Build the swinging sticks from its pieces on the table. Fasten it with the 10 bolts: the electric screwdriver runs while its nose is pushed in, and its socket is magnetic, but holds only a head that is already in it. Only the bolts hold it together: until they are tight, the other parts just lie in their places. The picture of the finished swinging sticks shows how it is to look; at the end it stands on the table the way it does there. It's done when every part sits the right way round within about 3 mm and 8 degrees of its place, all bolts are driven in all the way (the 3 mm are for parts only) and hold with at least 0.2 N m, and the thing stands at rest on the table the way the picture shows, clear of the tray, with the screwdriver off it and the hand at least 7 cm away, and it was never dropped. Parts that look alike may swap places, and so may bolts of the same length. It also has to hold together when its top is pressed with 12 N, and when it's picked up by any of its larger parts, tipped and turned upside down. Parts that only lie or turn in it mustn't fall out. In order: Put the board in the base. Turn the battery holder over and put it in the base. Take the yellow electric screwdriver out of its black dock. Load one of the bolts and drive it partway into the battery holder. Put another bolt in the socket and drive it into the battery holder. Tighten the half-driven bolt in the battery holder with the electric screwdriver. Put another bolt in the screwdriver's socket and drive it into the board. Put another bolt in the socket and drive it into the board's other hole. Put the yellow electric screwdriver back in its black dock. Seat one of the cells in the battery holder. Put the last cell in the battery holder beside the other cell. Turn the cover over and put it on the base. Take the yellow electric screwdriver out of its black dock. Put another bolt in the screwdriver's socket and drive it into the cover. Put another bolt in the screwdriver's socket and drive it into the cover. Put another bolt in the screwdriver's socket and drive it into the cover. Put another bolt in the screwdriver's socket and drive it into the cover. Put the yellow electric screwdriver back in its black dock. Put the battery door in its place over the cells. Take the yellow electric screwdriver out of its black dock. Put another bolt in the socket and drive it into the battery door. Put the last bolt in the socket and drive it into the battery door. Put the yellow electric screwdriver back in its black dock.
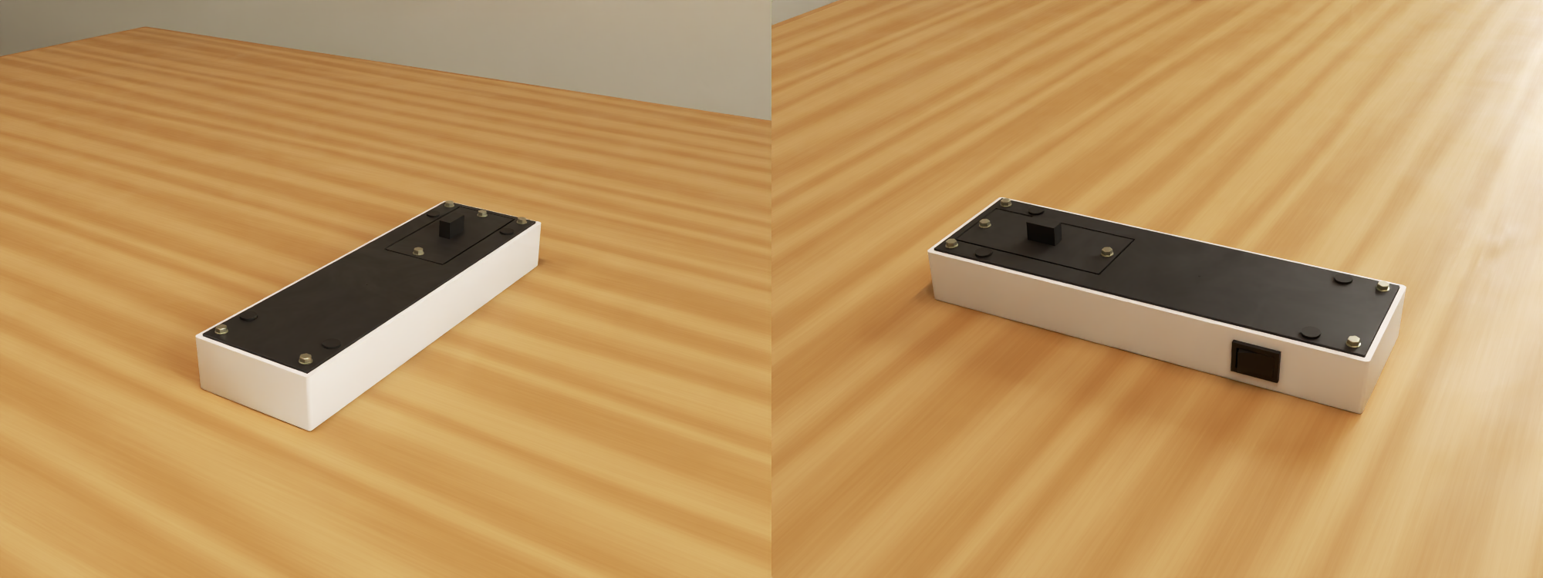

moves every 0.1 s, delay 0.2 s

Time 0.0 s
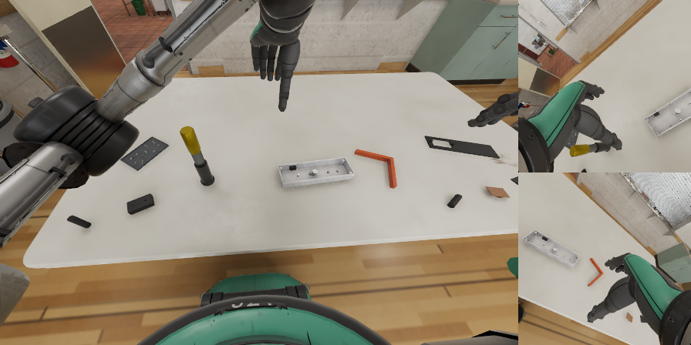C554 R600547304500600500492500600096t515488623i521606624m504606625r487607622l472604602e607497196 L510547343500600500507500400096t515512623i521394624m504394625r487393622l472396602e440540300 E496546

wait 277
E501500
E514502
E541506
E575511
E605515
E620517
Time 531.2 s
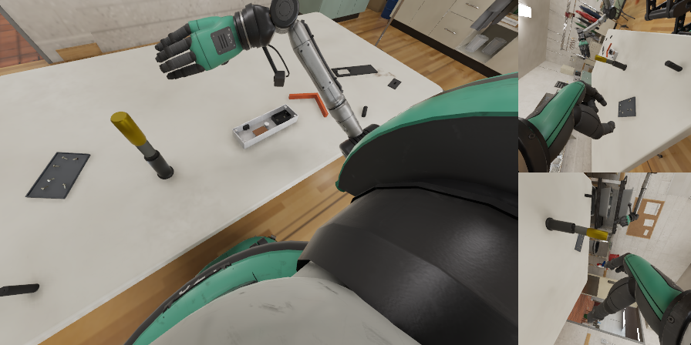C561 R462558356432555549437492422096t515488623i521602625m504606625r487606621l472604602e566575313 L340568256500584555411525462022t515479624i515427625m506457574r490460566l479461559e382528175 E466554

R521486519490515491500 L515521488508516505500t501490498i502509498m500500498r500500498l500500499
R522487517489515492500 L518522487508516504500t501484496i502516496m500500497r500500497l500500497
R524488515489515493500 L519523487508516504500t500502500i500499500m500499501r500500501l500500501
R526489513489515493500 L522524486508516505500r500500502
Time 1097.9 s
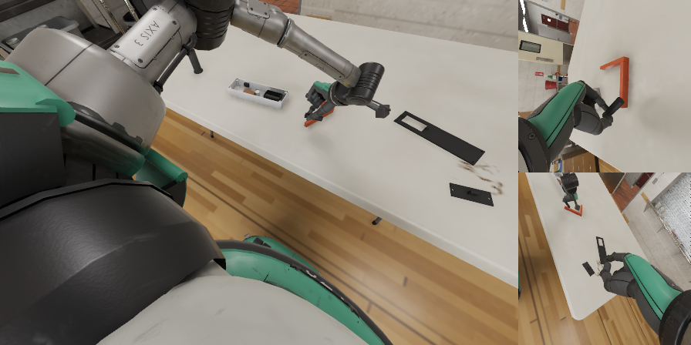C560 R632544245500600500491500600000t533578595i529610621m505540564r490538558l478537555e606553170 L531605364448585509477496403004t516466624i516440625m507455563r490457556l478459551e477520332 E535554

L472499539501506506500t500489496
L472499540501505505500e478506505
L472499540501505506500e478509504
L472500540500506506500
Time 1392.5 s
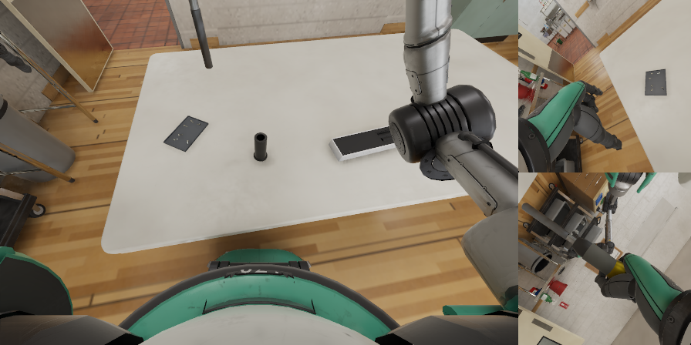C561 R475495323419511557444507418000t535565602i519535571m506534571r491531566l478530563e569549295 L403543313500600500518500402072t515512623i516395624m506456575r490460566l479461560e375533215 E500552

Rt497511492 B509456437
B507464449
Rt498504498 B506475464
Rt499501500i501509486 B503488481
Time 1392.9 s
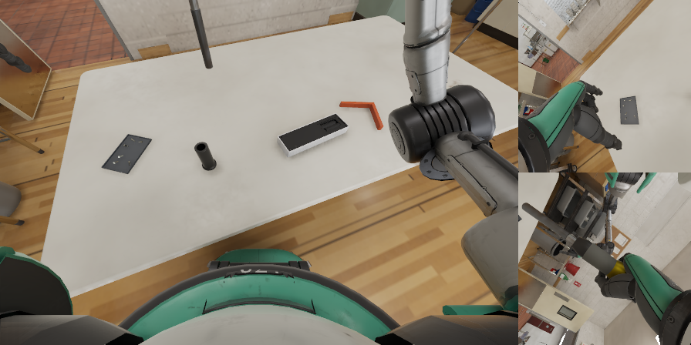C561 R473490329419511557443507418000t535565602i520535571m505534571r491531566l478530563e567544300 L400538319500600500518500402072t515512623i516395624m506456575r490460566l479461560e372528222 E500552

Rr499511485
hold
Rt499503498
hold
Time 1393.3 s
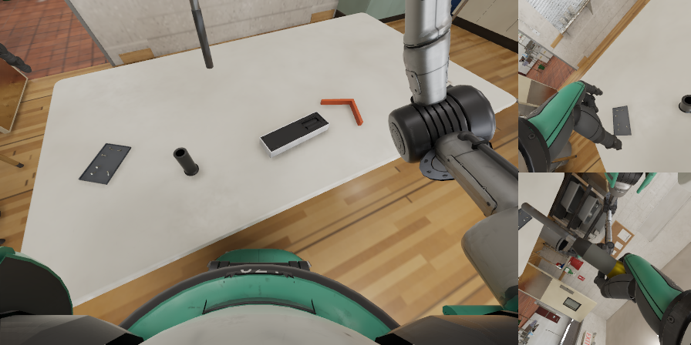C561 R470495326417511555445507417000t535562604i520535571m505534570r491531566l478530563e569549299 L398543315500600500520500402072t515512623i516395624m506456575r490460566l479461560e374532220 E500552

hold
Rt499503499
Ri501510487
hold
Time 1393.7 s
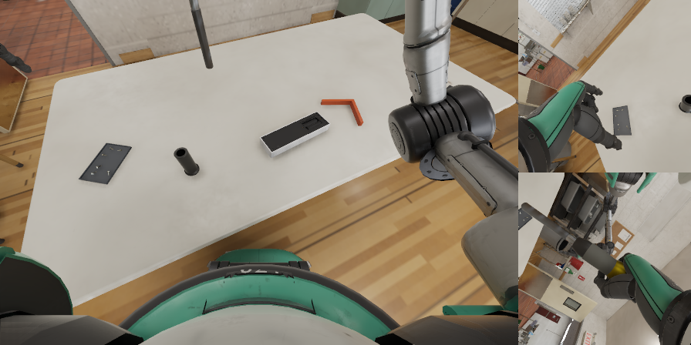C561 R471495326418511555445507417000t536562603i520535571m505534570r491531566l478530563e570549299 L399543315500600500519500402072t515512623i516395624m506456575r490460566l479461560e375532220 E500552

hold
hold
hold
hold
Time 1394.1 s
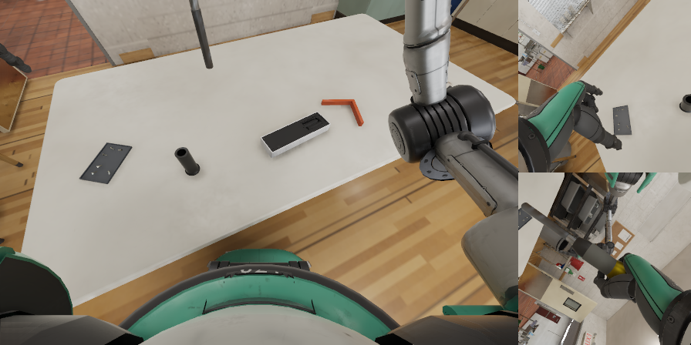C561 R471495326418511555445507417000t536562604i520535571m505534570r491531566l478530563e570549299 L399543315500600500519500402072t515512623i516395624m506456575r490460566l479461560e375532221 E500552

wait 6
E512496
Rm500511486 E537489
E564480
E579476
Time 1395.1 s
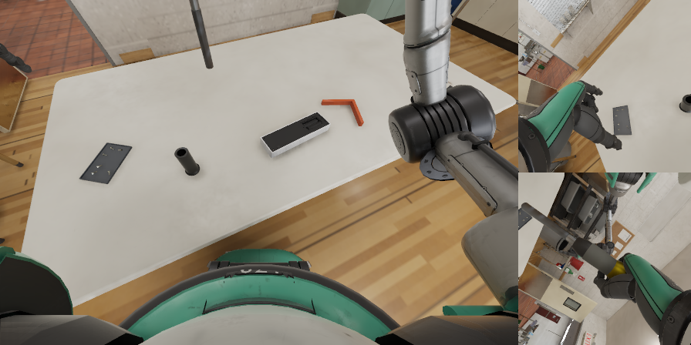C561 R471495326418511555445507417000t536562604i520535571m505534570r491531566l478530563e570549299 L399543315500600500519500402072t515512623i516395624m506456575r490460566l479461560e375532221 E500552

Ri500510487 E569479
hold
hold
Rt498504498
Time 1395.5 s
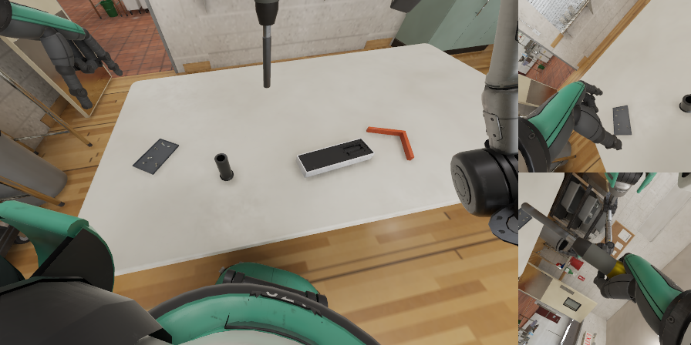C556 R495497330434511574426507433000t536562604i520535571m506534570r491531566l478530563e584551279 L423545337500600500494500400072t515512623i516395624m506456575r490460566l479461560e376535252 E516547

hold
Rt498505497
hold
Rt498506496
Rt498506496
Rt498507496
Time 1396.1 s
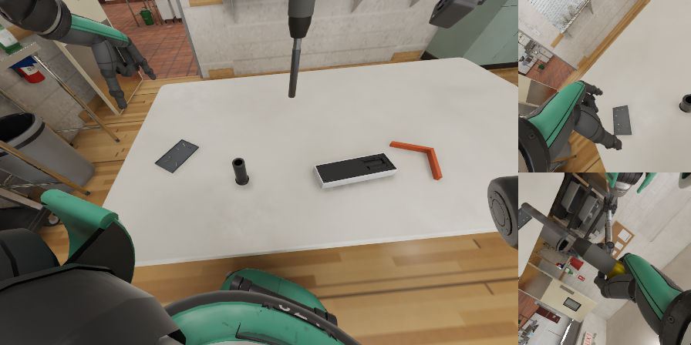C554 R501498329441511580420507440000t535563603i519535571m506534571r491531566l478530563e585552270 L430546343500600500485500401072t515512623i516395624m506456575r490460566l479461560e375535262 E520546

Rm499511486
Rt498507496
Ri501510487
Rt497508495
hold
hold
hold
Rt498508495
Rt498509495
hold
Ri502510487
Rt497509494
hold
Rt498504497
Rt499502499
hold
Rt499502499m500511486
hold
hold
Ri501510487
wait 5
Rr498511485
hold
hold
Rm499511486
hold
hold
hold
Ri500510487
Rr499511485
hold
hold
Rt499504498
hold
Rt498505497
Rt498506497
hold
Rt498506496i501510488
Rt498507496
Rr499512485l499508482
hold
Rt497507496
Rt497508495
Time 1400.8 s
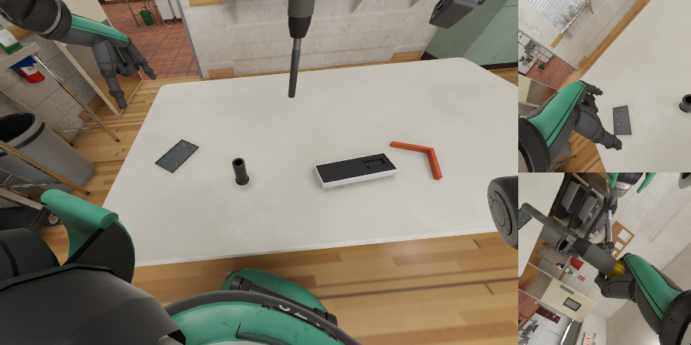C554 R501498329441511580420507440000t536563603i520535571m506534571r491531566l478530563e585552270 L430546343500600500485500401072t515512623i516395624m506456575r490460566l479461560e375535262 E520546

hold
Ri502510487
Rm500511486
Rt498508495
Rt499504498
Rt499502499
Rl500508481
hold
Rt499503498
Ri501510487
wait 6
Rr499511484
hold
hold
hold
Rt498503499
hold
hold
hold
hold
hold
Rm499511487
L500500500500499500500t500490502i499503501
Ri500510487 L499502500500497500500t500485502i499509502
L498506501500495500500t500484498i499512501
Rm499511486 L497511503500490500500t500488493i500512500
L497515506500486500500t500489486i500510493
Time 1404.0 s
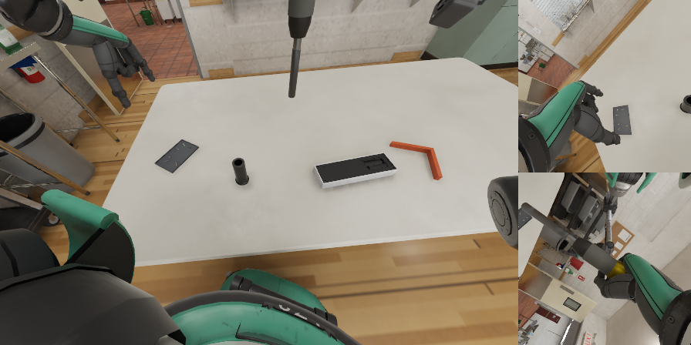C554 R501498329441511580420507440000t536562604i519535571m505534571r491531566l478530563e585552270 L429546343500600500487500401057t515501625i515401626m506456575r490460566l479461560e375535262 E520546

Rt498504498i501510487 L496518507500483501500t501490485i501512486
Rt498505497 L495520507500481501500t501490489i501511483
L495521507501480501500t501488495i501510489
Rt498506496 L495521507501480500500i501510495
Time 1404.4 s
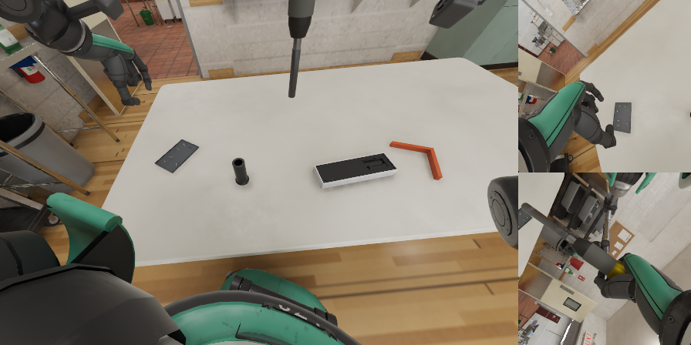C554 R501498329441511580420507440000t535562604i519535571m505534571r491531566l478530563e585552270 L428553346499600499507499400033t516486610i515419615m506456575r490460566l479461560e375535263 E520546

Rm500511486 L494521507500480500500t501489499i501510499
Rt498507496 L494520507500480501500i501512500
L495521507500480501500i501507500
L495521507501480501500i501505500
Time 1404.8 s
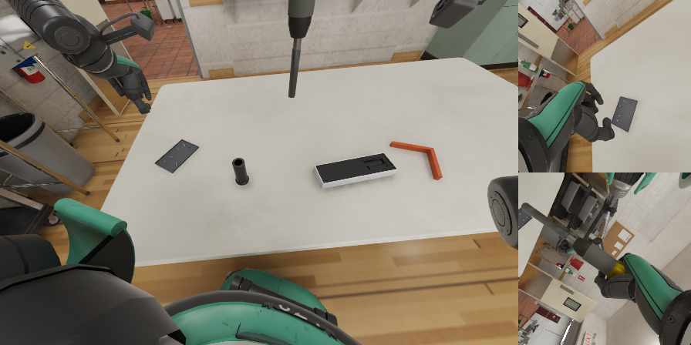C554 R501497329441511580420507440000t535563602i519535571m505534571r491531566l478530563e585552270 L426561349499600500535500406014t517473607i517431608m506456575r490460566l479461560e376533265 E520546

Rt498507496 L495520508501480501500t500501500i500501499
Rl500508481 L494520508500480501500t500500498i501507497m500500498r500500498l500500498
L494521508500480500500t501491495i502514493m500500497r500500497l500500497
Rt498508496 L495522507500480500500t502484492i504519490m500500497r500500497l501500497
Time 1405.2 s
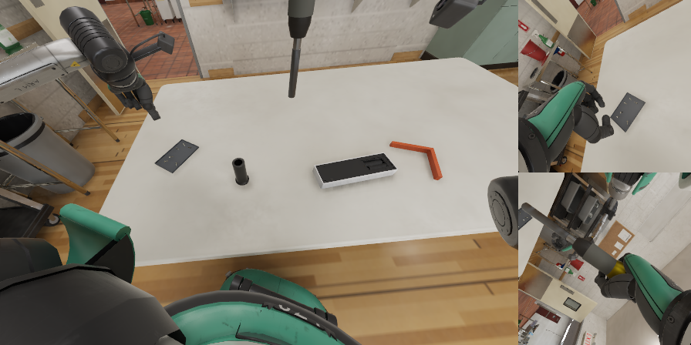C554 R501497329441511580420507440000t535564602i519535571m506534571r491531566l478530563e585552270 L423570352498600500560501420008t517470606i518437607m506456574r490460566l479461560e378531271 E520546

L495521507500480500500t502486494i502512494m500500497r500500497l501499497
Rt497508495i502510487 L495520507500480501500t500505504i498490506m500500502r500500502l500500502
L495520507500480501500m500500502r500500502l500500502
Rt497509494 L495520507500481501500i498490505m500500503l500501502
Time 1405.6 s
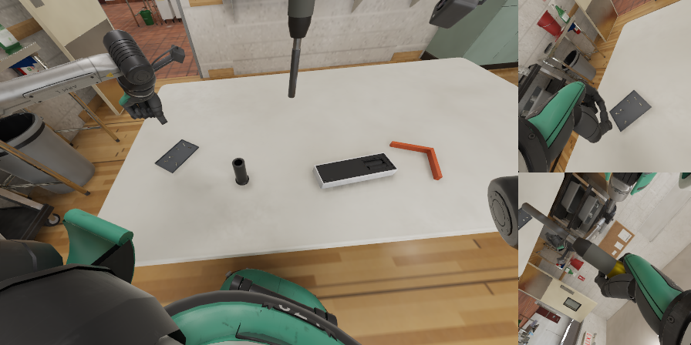C554 R501497329441511580420507440000t535564603i519535571m506534571r491531566l478530563e585552270 L421578355499600500580501440000t518461602i521449603m506456571r490460563l479460556e381530278 E520546

Rt498505497 L495521507500481501500i499496502m500500502r500500501l500500502e512496519
Rt499502499 L494521507501480500500
L494520507501480500500l500500501
Rt499502499 L494521507500480500500
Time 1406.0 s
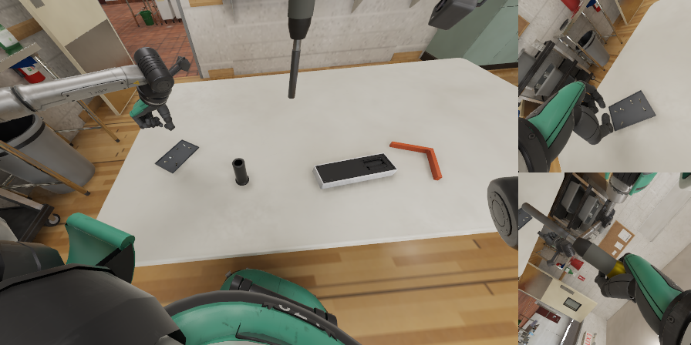C554 R501498329441511580420507440000t535564603i520535571m506534571r491531566l478530563e585552270 L419587358497600499593502463004t518467606i518439608m506457574r490460565l479461559e385529286 E520546

L495520508500480501500
L494521508500480501500
Ri501510487 L494521508500480501500
L494520508501480500500e516502517
